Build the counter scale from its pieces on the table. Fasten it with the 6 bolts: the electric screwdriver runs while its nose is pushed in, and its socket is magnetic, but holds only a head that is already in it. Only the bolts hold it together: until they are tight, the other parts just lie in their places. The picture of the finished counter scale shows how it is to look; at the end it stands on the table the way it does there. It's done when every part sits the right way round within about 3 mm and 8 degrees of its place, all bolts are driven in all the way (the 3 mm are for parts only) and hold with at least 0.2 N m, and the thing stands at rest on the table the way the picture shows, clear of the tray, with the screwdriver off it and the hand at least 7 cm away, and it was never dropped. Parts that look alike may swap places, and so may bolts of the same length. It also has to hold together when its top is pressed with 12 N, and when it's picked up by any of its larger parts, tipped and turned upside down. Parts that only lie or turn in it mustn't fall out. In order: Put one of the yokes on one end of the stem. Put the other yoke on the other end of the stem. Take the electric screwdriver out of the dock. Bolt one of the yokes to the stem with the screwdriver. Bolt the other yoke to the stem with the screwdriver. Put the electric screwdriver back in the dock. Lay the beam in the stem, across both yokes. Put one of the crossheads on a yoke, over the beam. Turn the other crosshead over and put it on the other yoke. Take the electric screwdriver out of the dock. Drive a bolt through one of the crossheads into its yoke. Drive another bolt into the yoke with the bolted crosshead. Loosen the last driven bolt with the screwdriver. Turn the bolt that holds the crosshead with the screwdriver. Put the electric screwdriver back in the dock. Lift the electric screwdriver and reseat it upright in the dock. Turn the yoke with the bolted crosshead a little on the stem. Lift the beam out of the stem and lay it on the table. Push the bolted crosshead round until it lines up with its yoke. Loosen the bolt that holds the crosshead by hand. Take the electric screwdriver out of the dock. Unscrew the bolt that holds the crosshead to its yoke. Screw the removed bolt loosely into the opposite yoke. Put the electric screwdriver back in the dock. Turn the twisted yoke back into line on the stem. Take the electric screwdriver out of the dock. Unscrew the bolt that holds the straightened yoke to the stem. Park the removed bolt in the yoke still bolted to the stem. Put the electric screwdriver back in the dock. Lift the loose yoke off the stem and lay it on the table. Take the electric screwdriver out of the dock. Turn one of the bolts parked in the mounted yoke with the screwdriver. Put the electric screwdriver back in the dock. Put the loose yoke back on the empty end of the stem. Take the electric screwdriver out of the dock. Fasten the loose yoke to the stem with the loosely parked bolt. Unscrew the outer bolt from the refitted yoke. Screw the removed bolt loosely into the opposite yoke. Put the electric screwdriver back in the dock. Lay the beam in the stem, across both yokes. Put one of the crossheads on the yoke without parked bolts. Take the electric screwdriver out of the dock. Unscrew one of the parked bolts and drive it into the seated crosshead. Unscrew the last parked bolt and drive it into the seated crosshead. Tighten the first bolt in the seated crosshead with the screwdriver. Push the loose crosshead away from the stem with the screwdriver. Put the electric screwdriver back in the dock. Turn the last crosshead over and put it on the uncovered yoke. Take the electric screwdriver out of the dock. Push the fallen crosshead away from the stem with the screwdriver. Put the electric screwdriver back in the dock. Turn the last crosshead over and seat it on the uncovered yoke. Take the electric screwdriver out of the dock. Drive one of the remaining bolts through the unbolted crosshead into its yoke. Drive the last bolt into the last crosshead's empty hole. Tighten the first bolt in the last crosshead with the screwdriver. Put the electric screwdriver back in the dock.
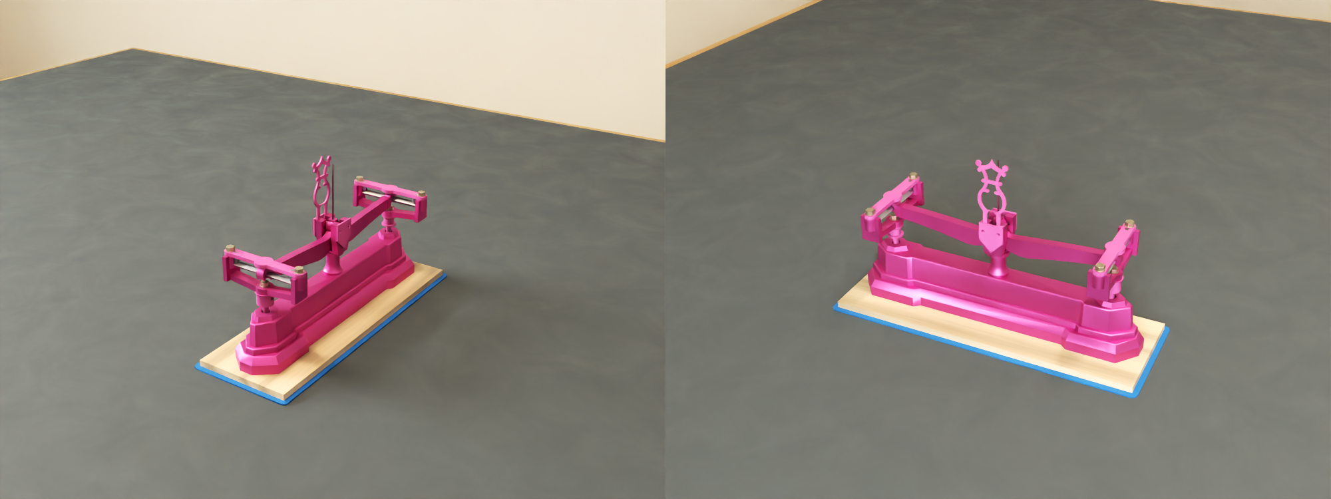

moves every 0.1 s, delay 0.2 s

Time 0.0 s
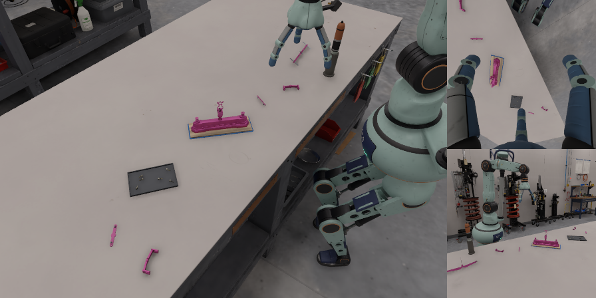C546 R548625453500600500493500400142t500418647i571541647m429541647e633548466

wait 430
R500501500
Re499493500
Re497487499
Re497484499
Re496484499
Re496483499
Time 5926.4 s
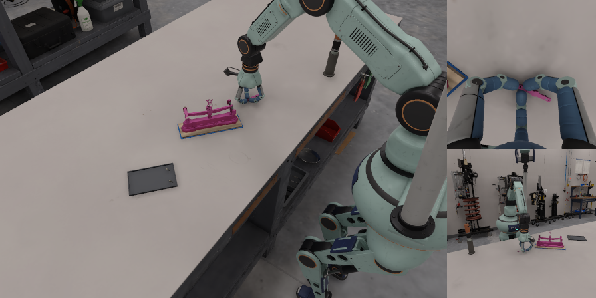C546 R520714514500600500578500563009t500486632i511506631m490506631e561589467

Rt500501500
Rt500502499m502499499
hold
hold
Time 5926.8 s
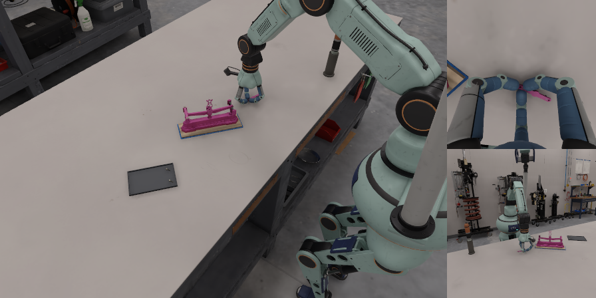C546 R520714514500600500578500563008t500487632i511506631m490506631e561589467

Rt500501500i498499499
hold
hold
hold
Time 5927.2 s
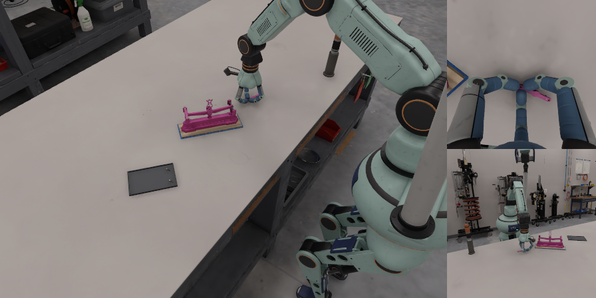C546 R520714514500600500578500563008t500487632i510506631m490505631e561589467

hold
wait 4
R500500500t500502499i496498497m504498498
R500499501t500505497i493496495m507497496
R500498501i493496495
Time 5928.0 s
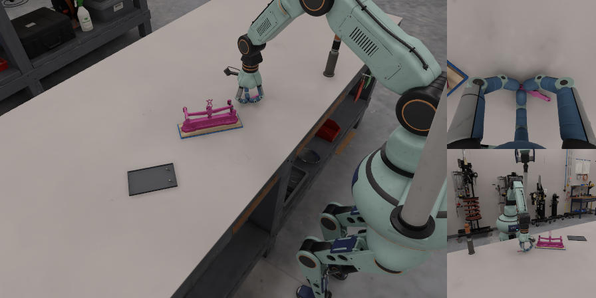C546 R521714514500600500578500563007t500488632i510505631m490505631e561589467

R499497500t500502499i496498498m504499498
R499494500t500499501i497499499m502500499
R500492500
R501491500i497499498
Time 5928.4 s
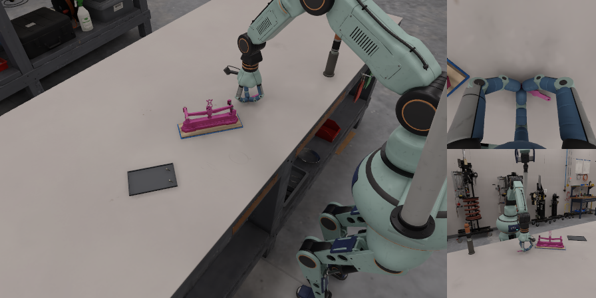C546 R520712514500600500578500562005t500489631i510505631m491505631e561588467

R500489499
R500490499
hold
hold
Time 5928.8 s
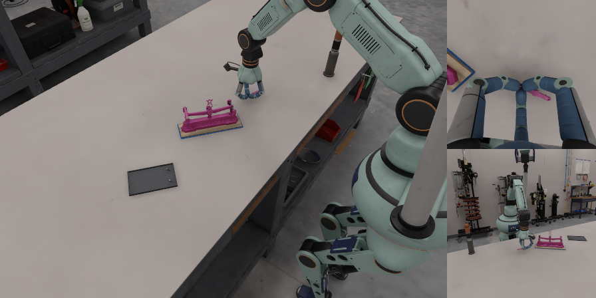C546 R520708513500600500578500563005t500488631i509505631m491505631e562585466

Ri497500498
hold
hold
Rt500501499i498500499
hold
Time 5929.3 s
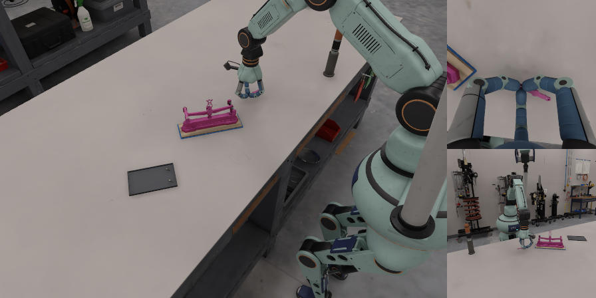C546 R520708513500600500578500563005t500488631i509505631m491505631e562585466

hold
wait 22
R500499499
R500497496500496500500
R499493491500491500500
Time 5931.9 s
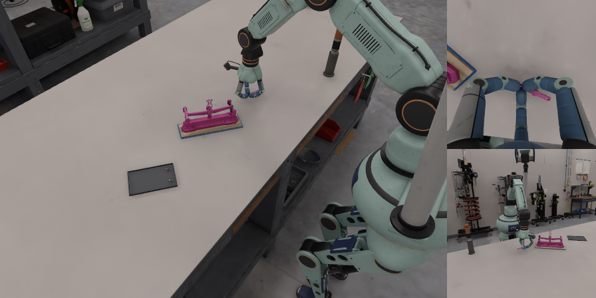C546 R520708513500600500578500562005t500489631i509505631m491505631e562585466

R499488484499485500500
R499485478498479500500
R499482473498474500500
R498480469498470500500
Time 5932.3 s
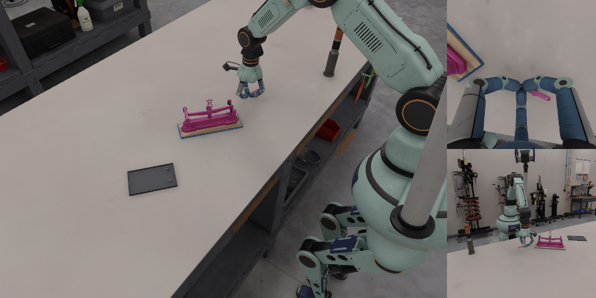C546 R520704508500600499566501575005t500489631i509505631m491505631e563580462

R498481468498469500500
R499484469498469501500
R499487470498469501500
R499489472498470501500
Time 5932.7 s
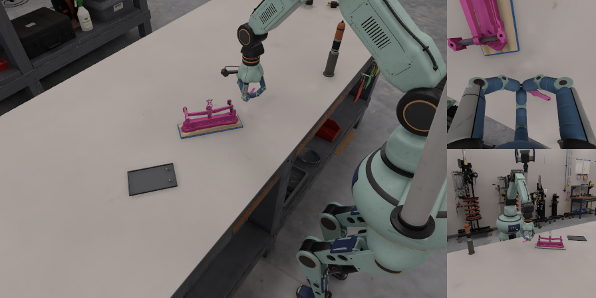C546 R520696496500600497532503595005t500489631i510505631m491505631e564572456

R500492476497473501500
R500494481498477500500
R500496486499484500500
R500497491499490500500
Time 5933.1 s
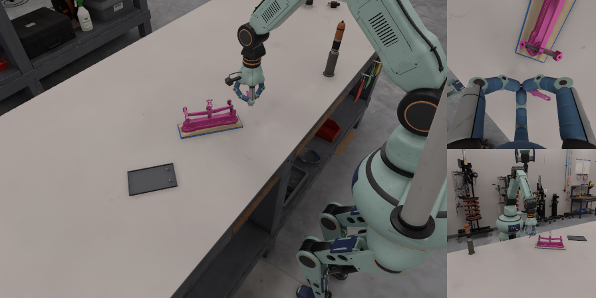C546 R520691484500600494487506599005t500489631i510505631m491505631e566566449

R500499496
R500500499499499500500
hold
hold
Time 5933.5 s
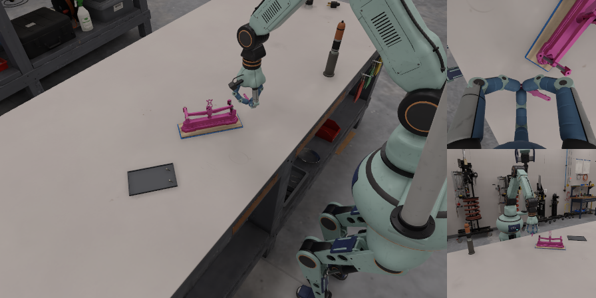C546 R520690480501600493470507595005t500489631i510505631m491505631e566564447

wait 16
Ri498499498
hold
hold
hold
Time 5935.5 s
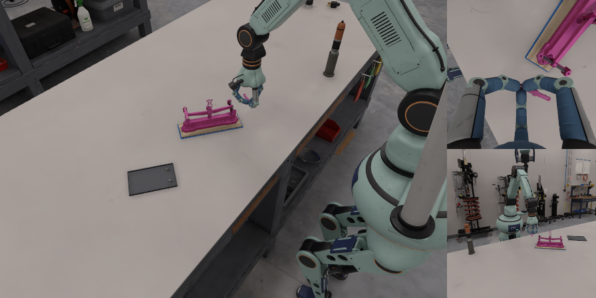C546 R520690480501600493470507595005t500489631i510505631m491505631e566564447

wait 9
Rm502499498
hold
hold
Rm502499499
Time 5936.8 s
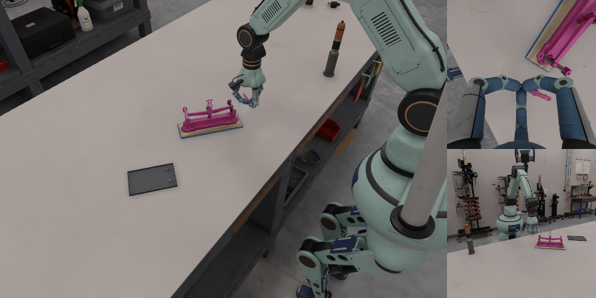C546 R520690480501600493470507595005t500489631i510505631m491505631e566564447

hold
hold
hold
Ri498500499
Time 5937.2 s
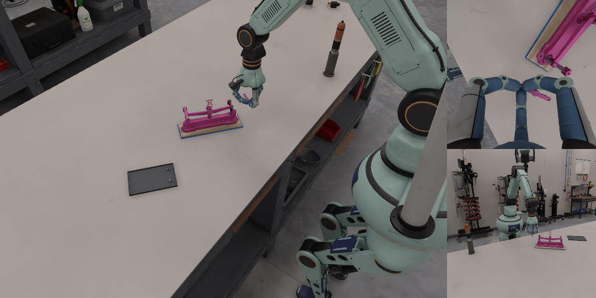C546 R520690480501600493470507595005t500489631i510505631m491505631e566564447

hold
hold
hold
hold
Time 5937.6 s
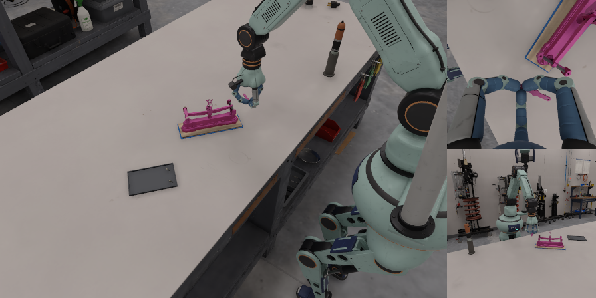C546 R520690480501600493470507595005t500489631i510505631m491505631e566564447

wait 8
R495500498
R489500496
R483501495500500499500
R479502495500500498500
R478502494500500498500
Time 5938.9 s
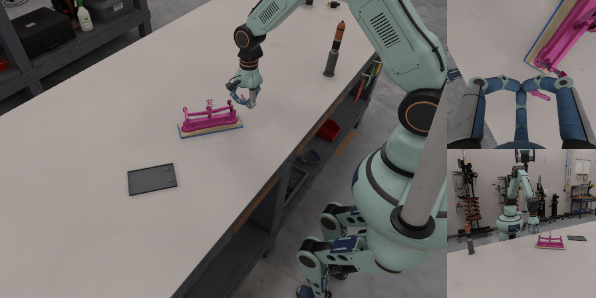C546 R515690478502600493470507595005t500489631i510505631m491505631e564566447

R479501493
R485502495499500499500
R493504498
R497504500
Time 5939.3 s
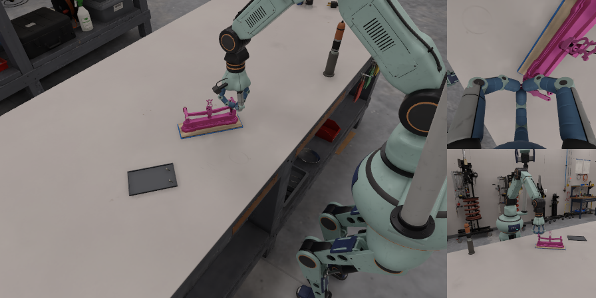C546 R507691476504600492470509595005t500489631i510505631m491505631e559570446

R500503500
hold
hold
hold
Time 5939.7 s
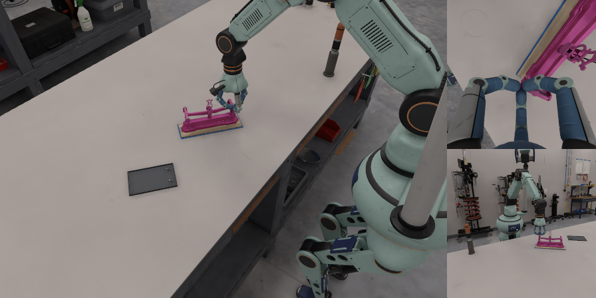C546 R506692475504600492470509595005t500489631i510505631m491505631e558572446

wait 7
Rm503500498
hold
hold
Rt500500501
hold
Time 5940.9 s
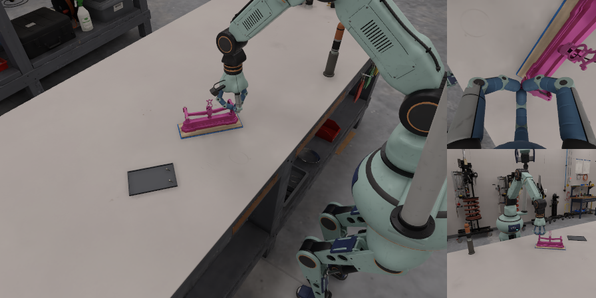C546 R506692476504600492470509595005t500489631i510505631m491505631e558571446

hold
hold
hold
hold
hold
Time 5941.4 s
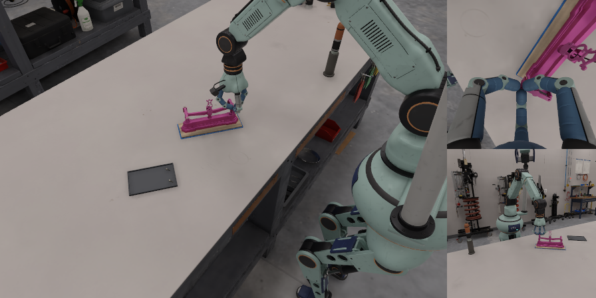C546 R506692476504600492470509595005t500489631i510505631m491505631e558571446

hold
hold
Rt500500499m502499499
hold
hold
Ri498499499
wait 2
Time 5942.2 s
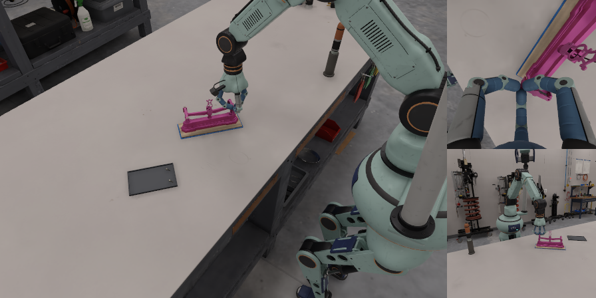C546 R506692476504600492470509595005t500489631i510505631m491505631e558571446

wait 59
R500501501
hold
R500500502
hold
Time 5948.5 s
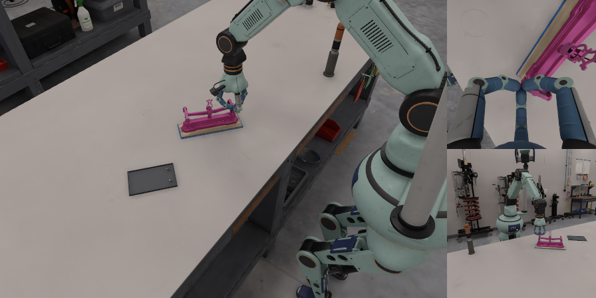C546 R506693476504600492470509595005t500489631i510505631m491505631e558572446

R499500501
R499500501
R500500501
R500501501
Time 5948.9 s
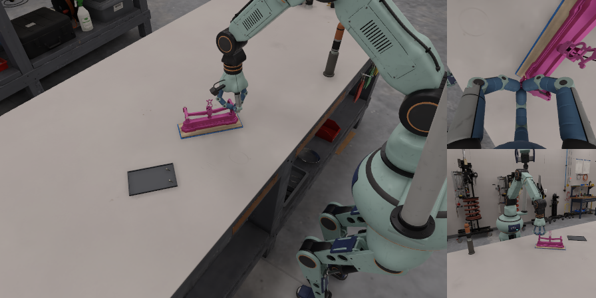C546 R506693476504600492470509595005t500489631i510505631m491505631e558572447

R500501501
hold
hold
Rt500501500
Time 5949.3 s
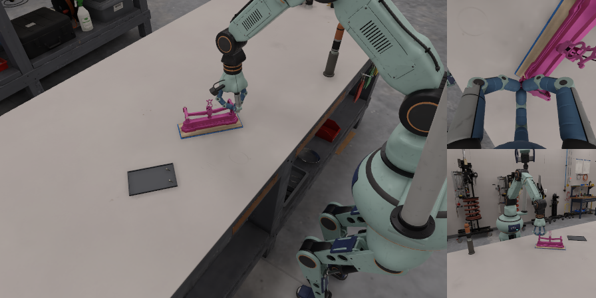C546 R506693477504600492470509595005t500489631i510505631m491504631e558572447

hold
hold
hold
hold
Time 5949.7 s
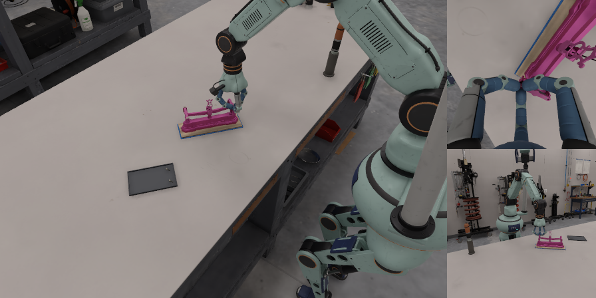C546 R506693477504600492470509595005t500489631i510505631m491504631e558572447

hold
hold
hold
hold
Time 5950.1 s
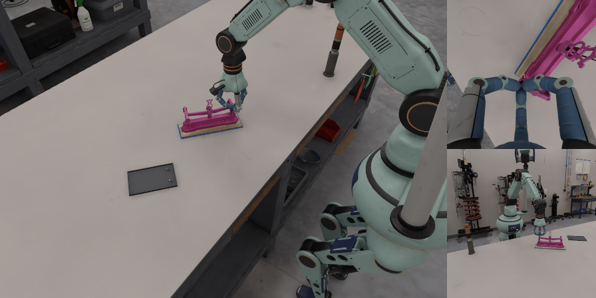C546 R506693477504600492470509595005t500489631i510505631m491504631e558572447

hold
hold
hold
hold
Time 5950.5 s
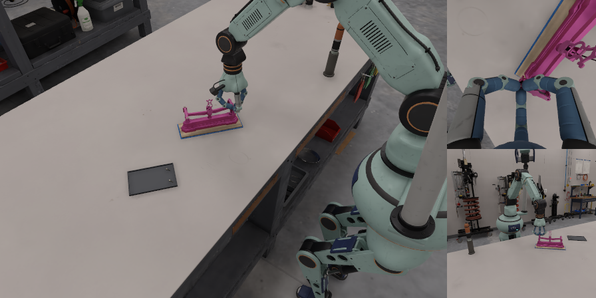C546 R506693477504600492470509595005t500489631i510505631m491504631e558572447

hold
hold
hold
hold
